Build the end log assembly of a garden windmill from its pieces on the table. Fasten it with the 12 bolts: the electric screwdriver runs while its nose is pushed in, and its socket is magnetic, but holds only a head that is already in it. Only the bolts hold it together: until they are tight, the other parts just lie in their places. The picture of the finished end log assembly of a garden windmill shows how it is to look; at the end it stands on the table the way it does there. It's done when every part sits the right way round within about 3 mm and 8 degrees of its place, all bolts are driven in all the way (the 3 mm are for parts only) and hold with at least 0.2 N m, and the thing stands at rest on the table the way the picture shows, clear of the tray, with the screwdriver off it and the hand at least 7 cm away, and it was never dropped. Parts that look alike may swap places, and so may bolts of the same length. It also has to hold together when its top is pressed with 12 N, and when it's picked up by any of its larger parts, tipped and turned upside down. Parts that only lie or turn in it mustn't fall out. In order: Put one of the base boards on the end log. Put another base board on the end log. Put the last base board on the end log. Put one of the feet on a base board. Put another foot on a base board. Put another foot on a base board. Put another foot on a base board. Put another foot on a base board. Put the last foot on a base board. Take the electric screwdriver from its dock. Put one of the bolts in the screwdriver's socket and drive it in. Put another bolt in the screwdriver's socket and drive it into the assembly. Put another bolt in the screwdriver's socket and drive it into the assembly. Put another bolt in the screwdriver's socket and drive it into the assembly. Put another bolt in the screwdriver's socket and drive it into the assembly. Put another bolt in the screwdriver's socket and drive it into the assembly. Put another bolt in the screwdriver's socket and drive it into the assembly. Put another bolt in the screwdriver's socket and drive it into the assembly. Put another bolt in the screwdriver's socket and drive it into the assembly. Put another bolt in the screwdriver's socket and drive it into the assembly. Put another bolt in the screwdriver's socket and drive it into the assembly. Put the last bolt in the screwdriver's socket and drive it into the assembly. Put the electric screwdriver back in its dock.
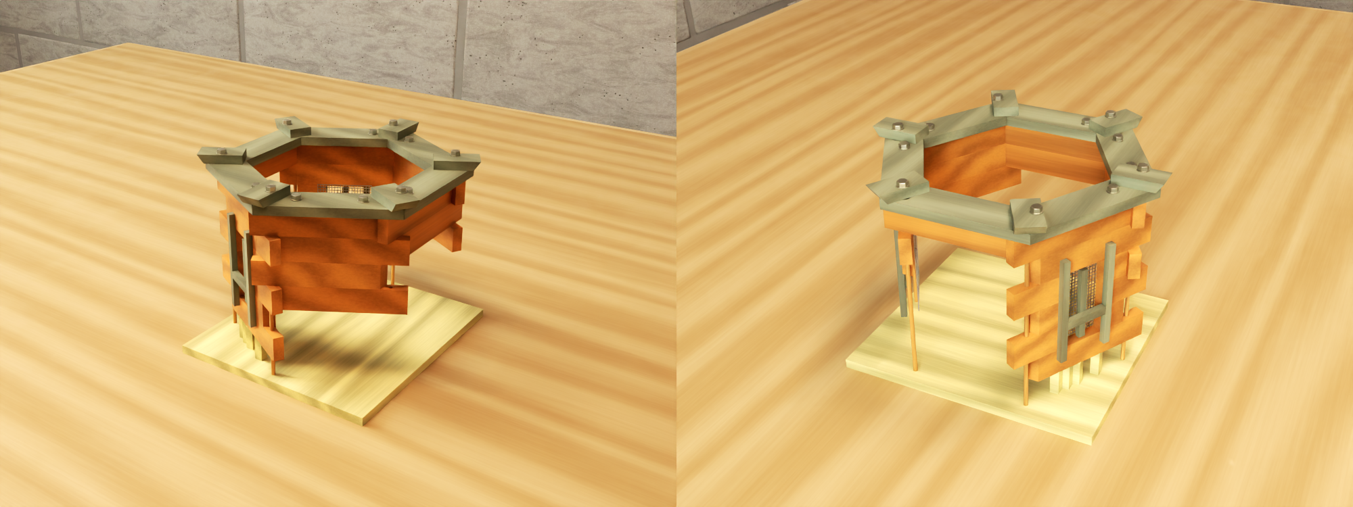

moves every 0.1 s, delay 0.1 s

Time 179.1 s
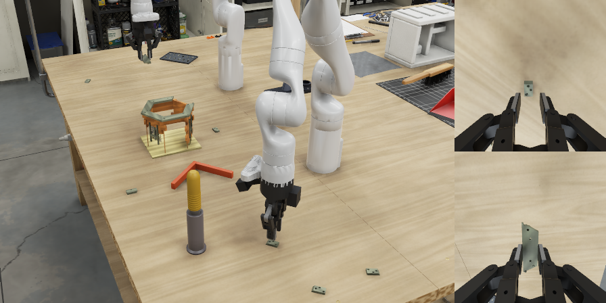C530 R425661693498600501406499466022e485531710 L527694488500600500542500591030e538547527

R525492453500488500500e512500493
R526492454500488500500
R527494456500488499500
R528496456501488499500
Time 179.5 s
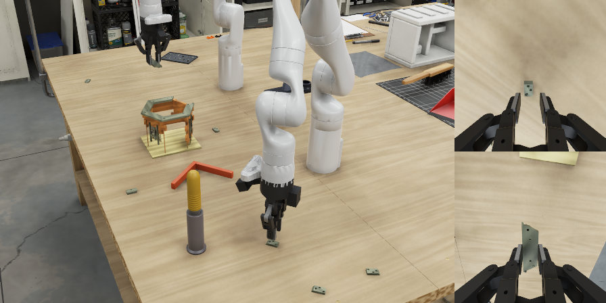C530 R435657673498600501413499450022e490531708 L527694488500600500542500591030e538547527

R527497455500488500500
R526498453500487500500
R524499452500487500500
R525500451500488499500
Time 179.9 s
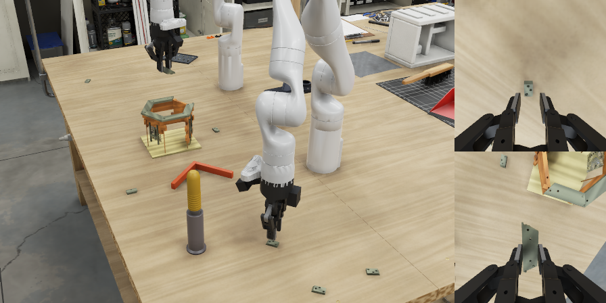C530 R448656651498600501426499433022e491532702 L527694488500600500542500591030e538547527

R526503452500489499500
R525509455500490500500e504510469
R523515460500491500500
R516520471
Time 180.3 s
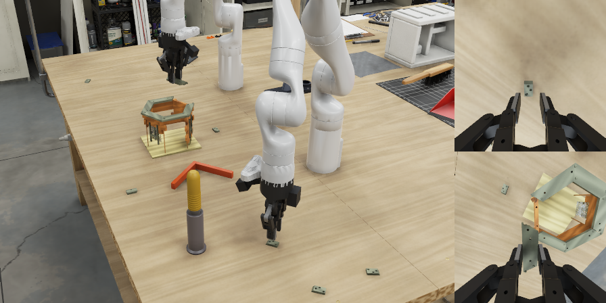C530 R459658631498600502437500422022e491536690 L527694488500600500542500591030e538547527

R509522481499497500500
R504519491
R502514498
hold
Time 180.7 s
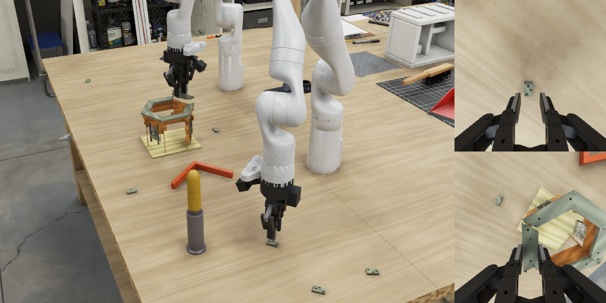C530 R462666624498600502441500420022e491540680 L527694488500600500542500591030e538547527

R500503501
hold
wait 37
R500502501
R501505503
